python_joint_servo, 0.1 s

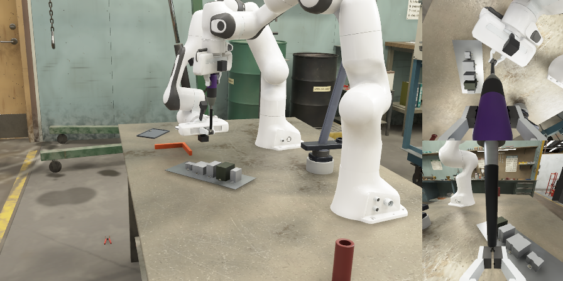R joints -18 28 15 145 74 85 9, 388 -167 884, -18 98 0, 98 18 0, 3. L joints 45 11 13 107 -3 62 11, 383 -155 1081, 1 -1 -100, -75 -66 0, 37. Camera 793 1525 1346, -23 -93 -27, -97 23 1
right.servo_j([-0.314, 0.482, 0.260, 2.537, 1.297, 1.492, 0.163])
right.gripper.move(0.003)
left.servo_j([0.791, 0.191, 0.233, 1.861, -0.045, 1.088, 0.192])
left.gripper.move(0.037)

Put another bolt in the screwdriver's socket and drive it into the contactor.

right.servo_j([-0.314, 0.481, 0.260, 2.537, 1.297, 1.494, 0.163])
right.gripper.move(0.006)
left.servo_j([0.790, 0.190, 0.233, 1.872, -0.046, 1.078, 0.192])
left.gripper.move(0.000)
